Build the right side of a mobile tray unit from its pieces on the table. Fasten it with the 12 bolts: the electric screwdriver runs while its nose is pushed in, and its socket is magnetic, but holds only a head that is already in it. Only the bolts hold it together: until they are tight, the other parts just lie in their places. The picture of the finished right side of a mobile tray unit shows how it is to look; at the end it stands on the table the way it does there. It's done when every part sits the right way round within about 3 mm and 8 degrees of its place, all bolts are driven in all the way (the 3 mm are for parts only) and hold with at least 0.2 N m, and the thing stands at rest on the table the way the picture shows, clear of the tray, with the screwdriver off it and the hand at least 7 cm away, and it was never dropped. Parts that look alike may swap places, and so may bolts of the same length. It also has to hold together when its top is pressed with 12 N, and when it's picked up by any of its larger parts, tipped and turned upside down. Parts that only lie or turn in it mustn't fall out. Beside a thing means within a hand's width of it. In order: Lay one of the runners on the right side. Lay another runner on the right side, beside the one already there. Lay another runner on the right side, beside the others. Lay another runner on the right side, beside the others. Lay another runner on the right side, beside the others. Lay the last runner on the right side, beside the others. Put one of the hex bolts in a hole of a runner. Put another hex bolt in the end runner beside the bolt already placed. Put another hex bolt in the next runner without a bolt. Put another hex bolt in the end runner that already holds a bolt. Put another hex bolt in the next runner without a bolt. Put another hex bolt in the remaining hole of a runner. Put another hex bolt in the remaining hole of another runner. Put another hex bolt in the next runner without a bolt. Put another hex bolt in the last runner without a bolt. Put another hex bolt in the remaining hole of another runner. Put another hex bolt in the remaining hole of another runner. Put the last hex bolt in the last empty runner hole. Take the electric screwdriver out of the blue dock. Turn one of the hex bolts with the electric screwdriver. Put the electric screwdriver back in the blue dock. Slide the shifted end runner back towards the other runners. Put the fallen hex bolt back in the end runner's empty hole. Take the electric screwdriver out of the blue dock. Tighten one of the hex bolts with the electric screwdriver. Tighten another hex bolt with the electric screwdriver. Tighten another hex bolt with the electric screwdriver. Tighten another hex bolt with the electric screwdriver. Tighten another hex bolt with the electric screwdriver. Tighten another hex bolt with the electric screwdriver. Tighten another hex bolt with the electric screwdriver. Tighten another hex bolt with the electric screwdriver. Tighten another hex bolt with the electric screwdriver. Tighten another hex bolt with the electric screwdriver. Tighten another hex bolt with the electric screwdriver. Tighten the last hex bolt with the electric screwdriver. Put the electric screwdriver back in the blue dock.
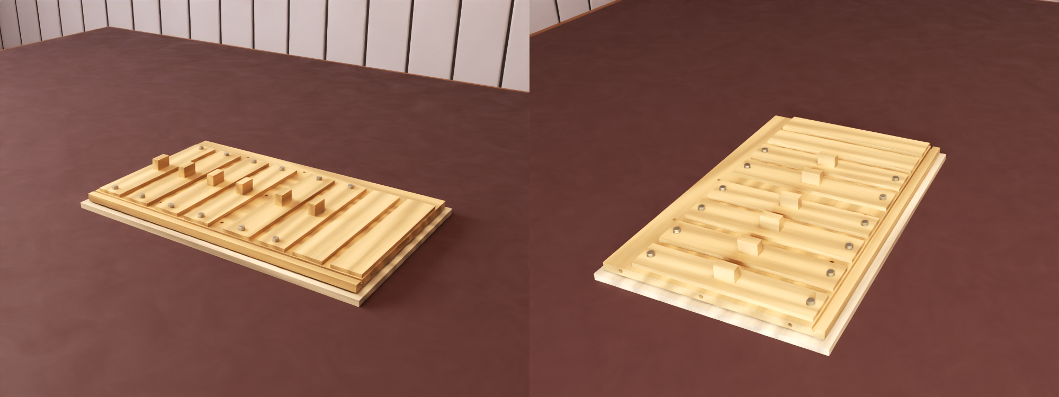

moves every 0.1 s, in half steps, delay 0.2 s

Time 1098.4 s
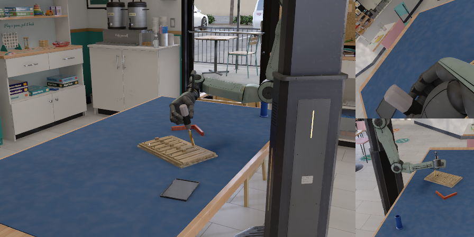C517 R505618653524529407406531485023t516536648i530577650m507579650r486552567e602599681

R448500456482502522500
R458504463486502518500
R473506475492502511500
R486506489497502504500t506538484
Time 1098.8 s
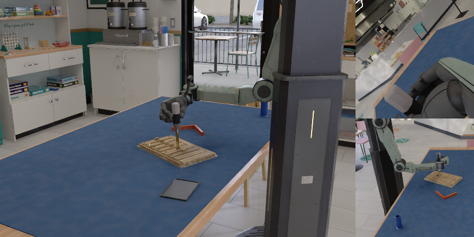C517 R495616644521518404402511481023t516536648i530576650m507579650r486552567e595597681

hold
R500500500
hold
Rt507538484
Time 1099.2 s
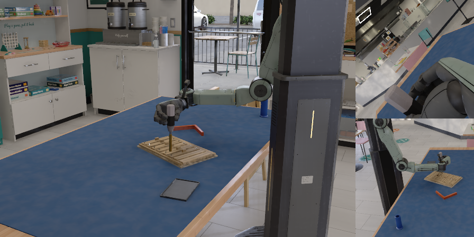C517 R490617641520516403402505481023t516536648i530576650m507578650r486552567e592596681

hold
hold
hold
hold
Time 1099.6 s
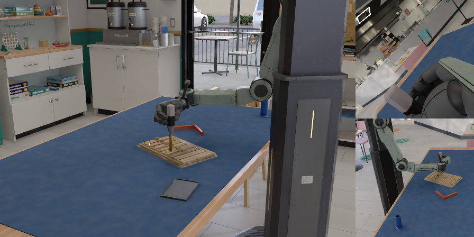C517 R491617641519516403402505481023t516536648i530577650m507578649r486552567e592596681

hold
hold
Ri498479492
hold
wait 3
